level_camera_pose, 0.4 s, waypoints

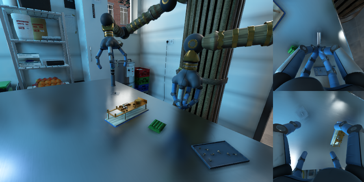R -159 104 858, 11 98 -15, 12 -16 -98, 153, tips 0 -89 179, 82 0 179, 0 83 179, -81 0 179. L 229 259 562, -3 100 4, 63 -1 78, 3, tips 0 12 176, 11 0 176, 1 -11 176, -11 2 176. Base. Camera 345, 0 32 95, 100 -1 0
R460526464511598485512484402153t500500500i500500500m500500500r500500500 L557565390497600504563499578003t500500500i500500500m500500500r500500500 B500500500

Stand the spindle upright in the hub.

R469526452520594471533466412122t500515500i481500500m500482500r519500500 L547551392488598517554492584000t500491495i484500490m499516490r516499490
